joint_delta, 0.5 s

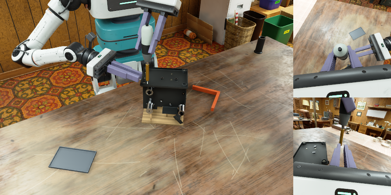R joints 11 50 -20 130 -124 29 0, 503 -105 264, 70 70 -16, 70 -71 0, 12. L joints 104 14 -74 84 90 -77 21, 532 -85 385, 35 -46 -82, -79 -61 0, 37. Torso joints 348. Base. Camera 1245 -359 798, -73 28 -63, 37 93 -1

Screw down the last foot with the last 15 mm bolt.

R555511537537522575556500 L466654521597530491434490 B500500500
